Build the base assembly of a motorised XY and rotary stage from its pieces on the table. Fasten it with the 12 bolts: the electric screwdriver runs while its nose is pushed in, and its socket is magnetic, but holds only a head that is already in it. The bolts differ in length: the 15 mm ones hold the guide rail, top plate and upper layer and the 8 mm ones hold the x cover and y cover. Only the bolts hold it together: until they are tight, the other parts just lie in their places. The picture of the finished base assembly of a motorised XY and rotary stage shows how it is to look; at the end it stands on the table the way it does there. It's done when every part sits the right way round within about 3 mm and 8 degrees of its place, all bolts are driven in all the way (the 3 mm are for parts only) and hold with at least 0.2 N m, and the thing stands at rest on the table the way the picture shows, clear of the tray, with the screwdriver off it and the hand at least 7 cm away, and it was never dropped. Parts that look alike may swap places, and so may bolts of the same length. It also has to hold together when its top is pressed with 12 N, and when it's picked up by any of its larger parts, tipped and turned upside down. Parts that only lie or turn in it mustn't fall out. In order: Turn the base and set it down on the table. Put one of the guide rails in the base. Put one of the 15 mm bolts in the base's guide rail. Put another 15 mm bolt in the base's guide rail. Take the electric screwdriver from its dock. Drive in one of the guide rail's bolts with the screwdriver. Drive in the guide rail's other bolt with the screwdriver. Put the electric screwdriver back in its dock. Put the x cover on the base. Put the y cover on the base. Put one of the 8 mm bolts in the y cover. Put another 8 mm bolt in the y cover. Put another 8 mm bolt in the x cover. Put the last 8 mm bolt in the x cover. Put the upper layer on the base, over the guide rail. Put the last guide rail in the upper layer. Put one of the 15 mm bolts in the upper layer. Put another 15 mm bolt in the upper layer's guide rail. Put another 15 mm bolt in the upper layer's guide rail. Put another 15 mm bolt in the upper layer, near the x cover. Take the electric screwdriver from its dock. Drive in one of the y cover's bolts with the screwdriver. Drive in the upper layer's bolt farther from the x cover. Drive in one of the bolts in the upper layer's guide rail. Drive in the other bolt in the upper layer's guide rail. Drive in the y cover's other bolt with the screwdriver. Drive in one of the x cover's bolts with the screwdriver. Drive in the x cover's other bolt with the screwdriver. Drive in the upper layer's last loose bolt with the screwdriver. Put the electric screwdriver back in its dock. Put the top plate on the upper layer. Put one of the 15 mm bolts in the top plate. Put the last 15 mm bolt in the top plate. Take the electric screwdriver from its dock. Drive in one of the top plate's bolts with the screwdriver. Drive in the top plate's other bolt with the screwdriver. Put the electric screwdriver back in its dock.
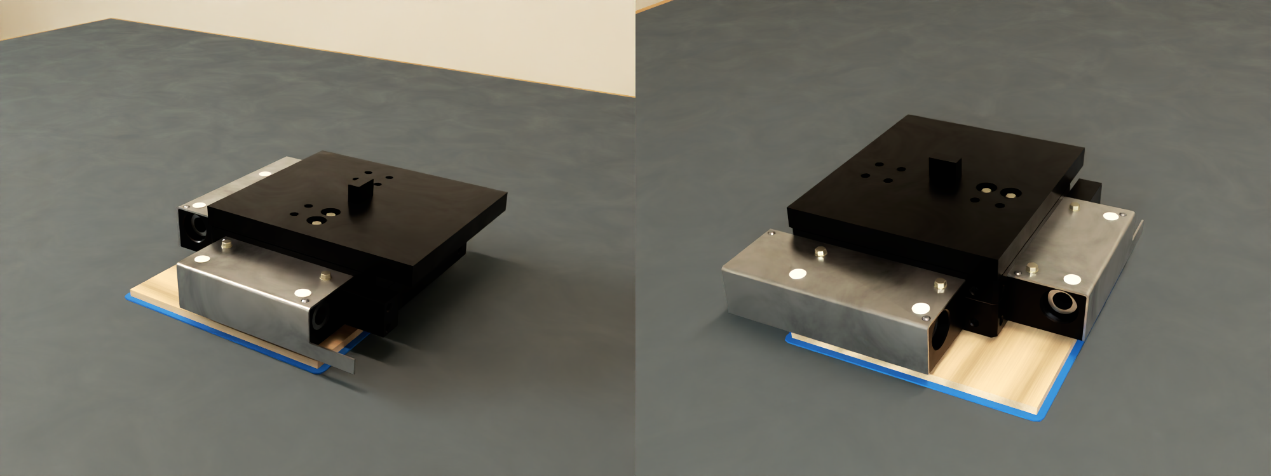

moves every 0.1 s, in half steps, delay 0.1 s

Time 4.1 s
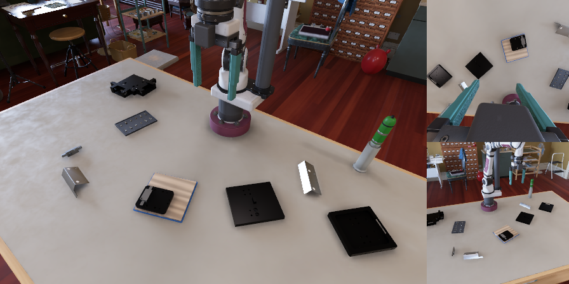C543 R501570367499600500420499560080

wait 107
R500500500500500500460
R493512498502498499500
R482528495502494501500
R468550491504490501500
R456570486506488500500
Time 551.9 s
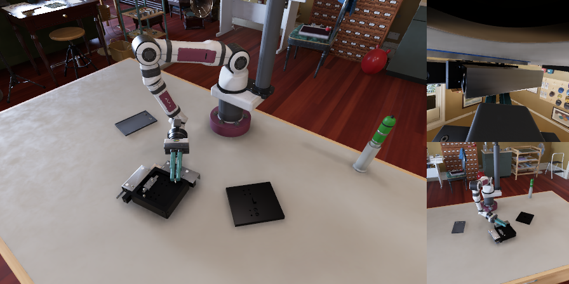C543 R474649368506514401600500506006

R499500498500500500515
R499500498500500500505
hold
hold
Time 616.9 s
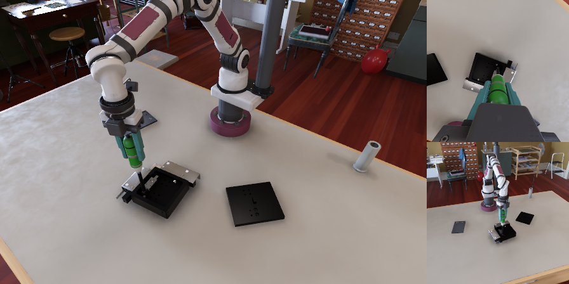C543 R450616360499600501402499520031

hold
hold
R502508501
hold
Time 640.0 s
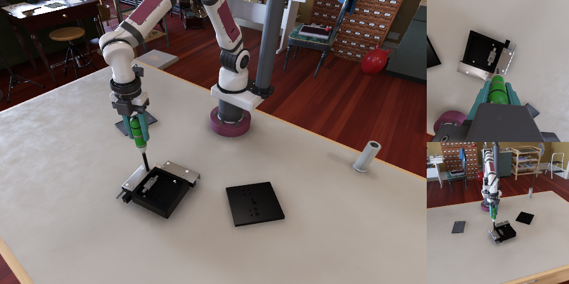C543 R449616379499600502402498521031

R500508500
hold
hold
R500508500
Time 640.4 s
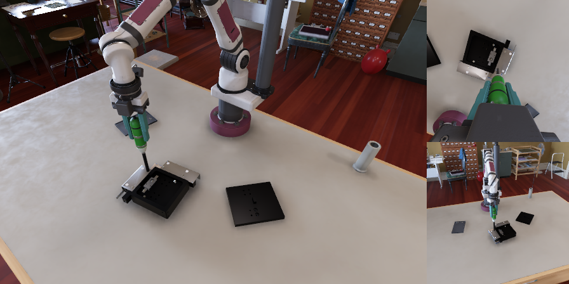C543 R449616379499600502402498520031

hold
hold
hold
hold
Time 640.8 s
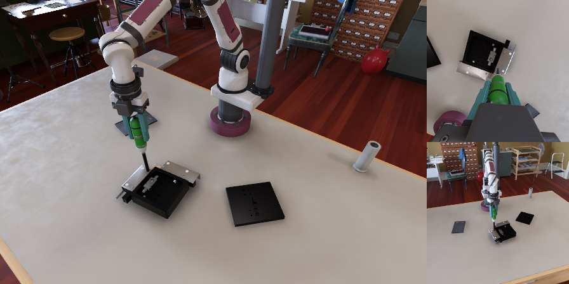C543 R449616379499600502402498520031

hold
hold
hold
hold
R500500500
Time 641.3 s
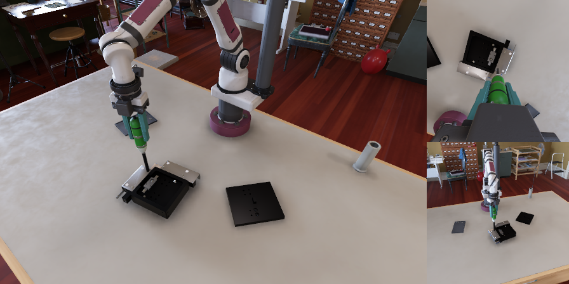C543 R449616379499600502402498520031

R501490502
R502484501
R507480502
R525480507
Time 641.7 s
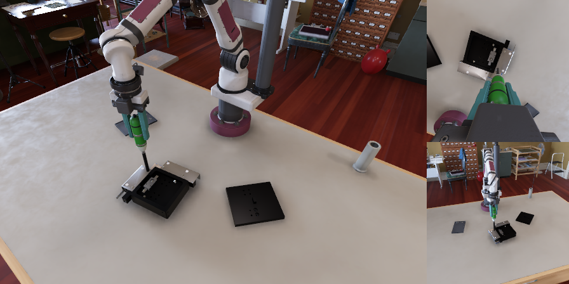C543 R450613379498600501402498521031

R546490513
R553494515
R546496513
R530500508
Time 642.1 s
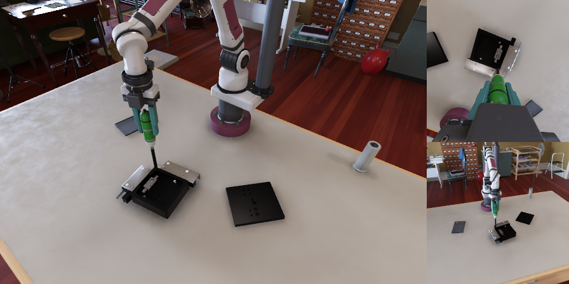C543 R459612382498600501402498521031

R511504503
R502502501
hold
hold
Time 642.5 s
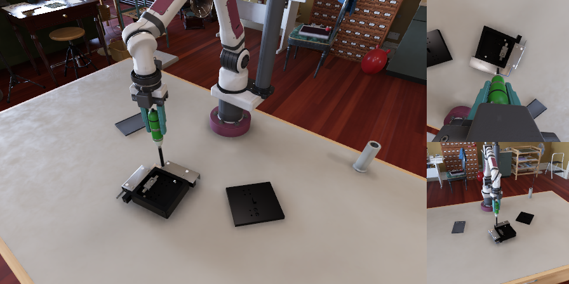C543 R461613382499600501402498521031

hold
hold
hold
hold
R500500500
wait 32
R502500499
R504502499
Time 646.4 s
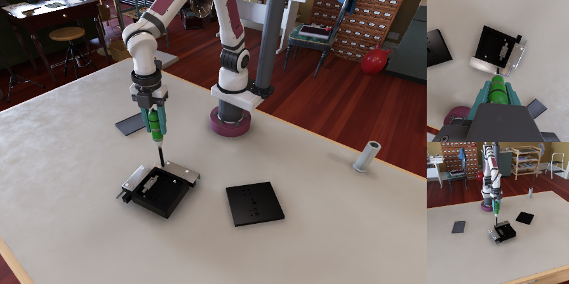C543 R461613382499600501402498520031

R504502501
hold
hold
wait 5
R502502499
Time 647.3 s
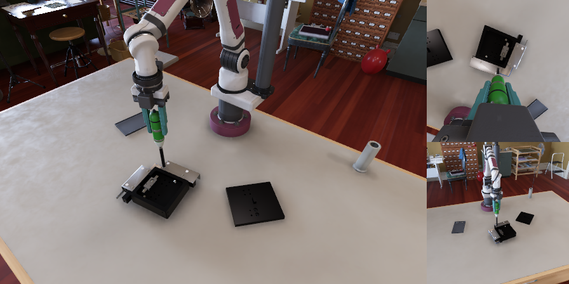C543 R462614382499600501402498521031

R502504499
R500506500
R500506500
R500506500
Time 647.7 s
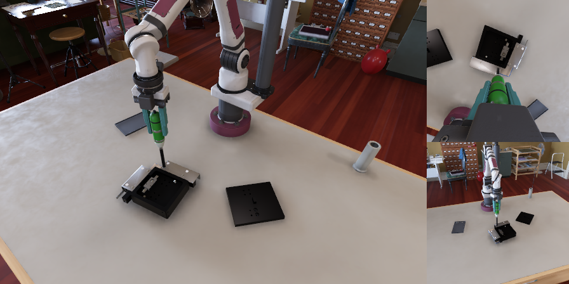C543 R462614382498600501402498521031

R500506500
R500506500
R500508500
hold
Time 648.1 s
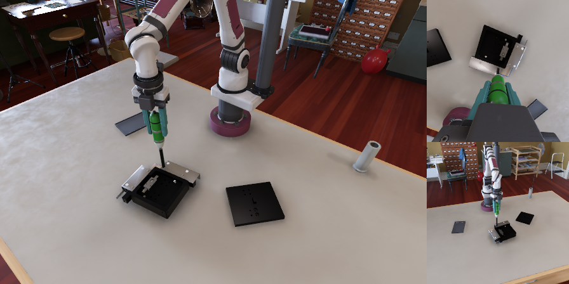C543 R462615382498600502402497521031

hold
hold
R500506500
hold
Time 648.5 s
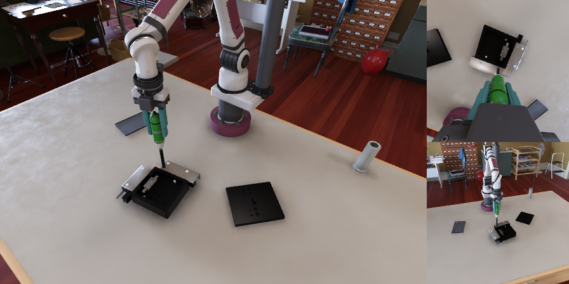C543 R462615382498600502402498521031

R500506500
R502508501
hold
hold
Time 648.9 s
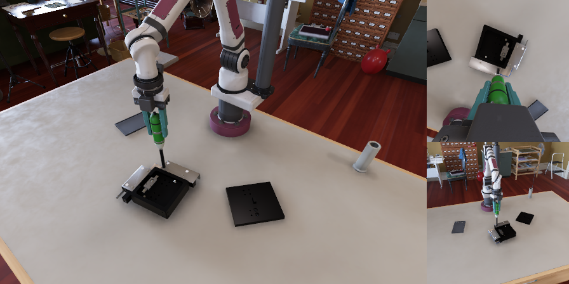C543 R462615382498600501402498521031

R500506500499500498500
hold
hold
R502508499
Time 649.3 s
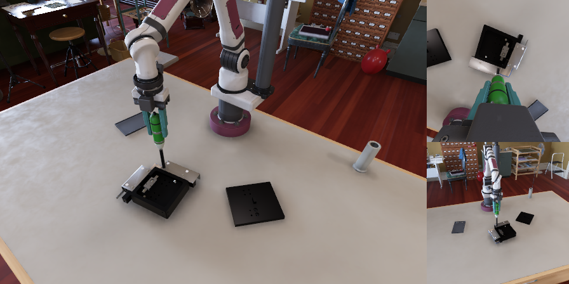C543 R462615382498600501402498521031

hold
hold
hold
R500508500
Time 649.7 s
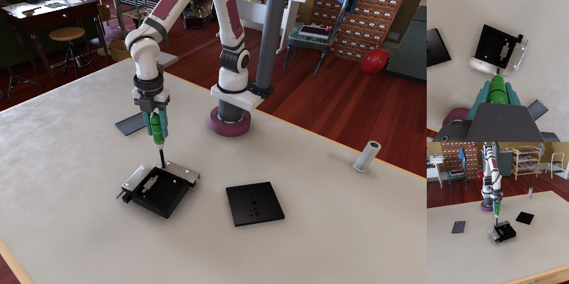C543 R462616382498600502402498521031

hold
hold
hold
hold
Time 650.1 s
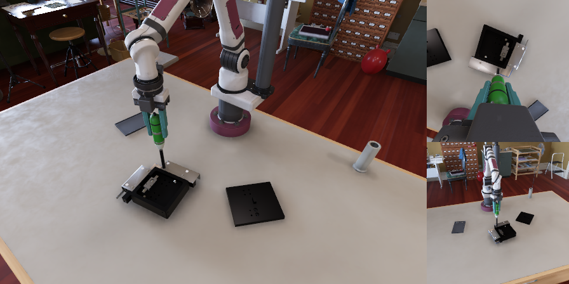C543 R462616382498600502402498521031

R502508499
hold
hold
hold
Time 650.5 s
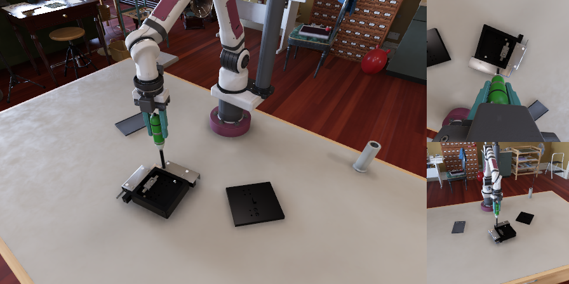C543 R462616382498600502402498521031

hold
hold
hold
R500508500
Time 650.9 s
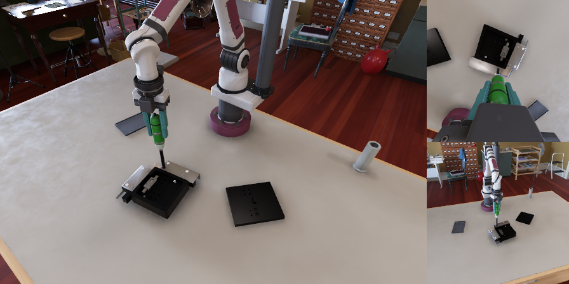C543 R462616382498600502402498520031

hold
hold
hold
hold
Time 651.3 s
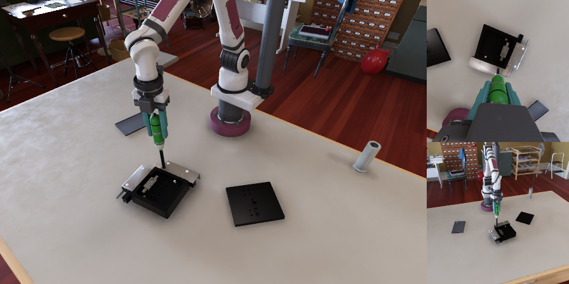C543 R462616382498600502402498521031

hold
hold
R502506499
R501498502
R501486502
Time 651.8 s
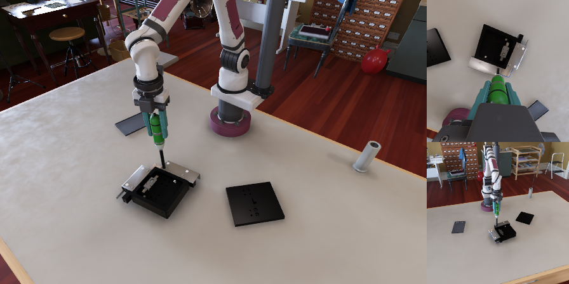C543 R462615382498600501402498521031

R506482500
R513478494
R532482482
R557492468
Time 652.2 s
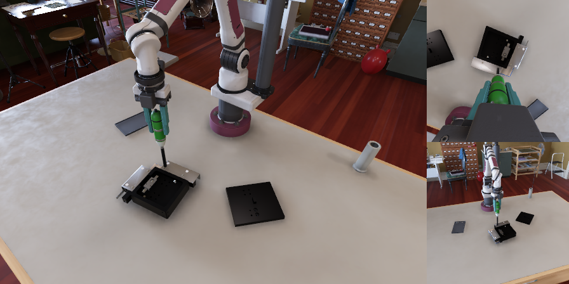C543 R465612381499600501402498521031

R565496465
R560498469
R538500480
R518504490
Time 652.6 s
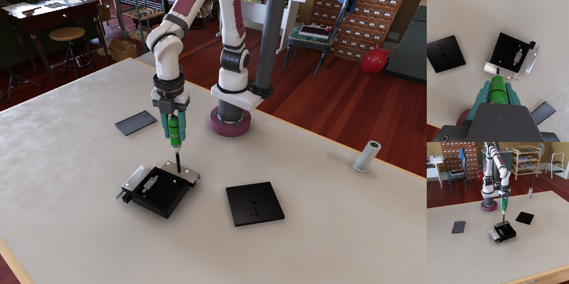C543 R477612374498600501402498521031

hold
hold
R500500500
hold
hold
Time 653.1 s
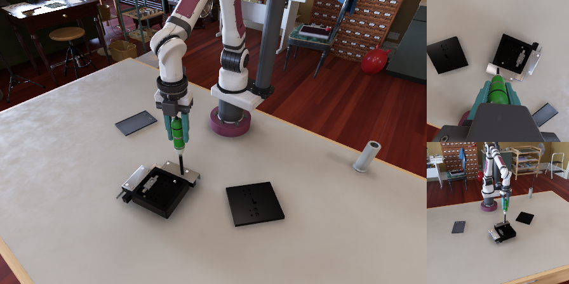C543 R478613374499600501402499521031

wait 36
R502502499
R504504501
hold
hold
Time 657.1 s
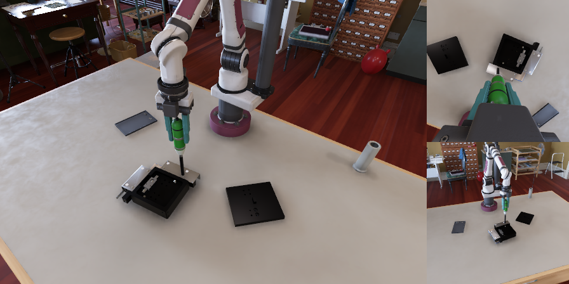C543 R478614374499600501402499521031

hold
hold
hold
hold
hold
hold
R498498499
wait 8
R501498502
hold
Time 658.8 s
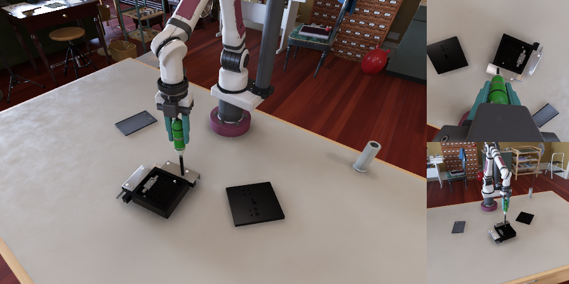C543 R478613374499600501402499521031

hold
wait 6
R500500500
R500504500
R500506500
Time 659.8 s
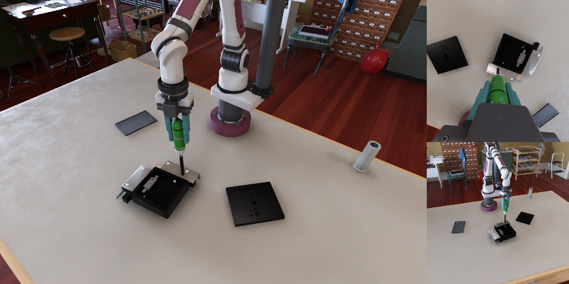C543 R478614374499600501402499521031

R500508500
R500510500
hold
hold
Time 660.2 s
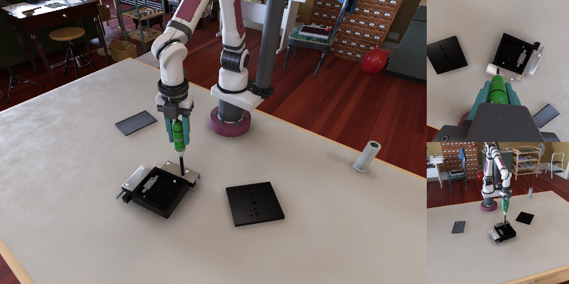C543 R478615374499600501402499521031

hold
hold
R501506502
hold
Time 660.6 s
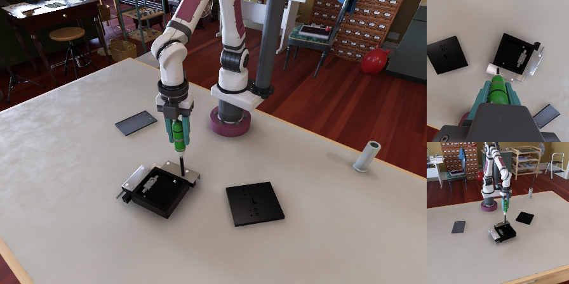C543 R478615374499600501402499521031

R500506500
R498506501
hold
R500508500
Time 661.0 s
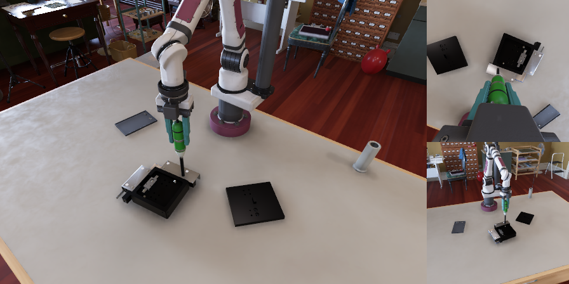C543 R478615374499600501402499521031

hold
hold
hold
hold
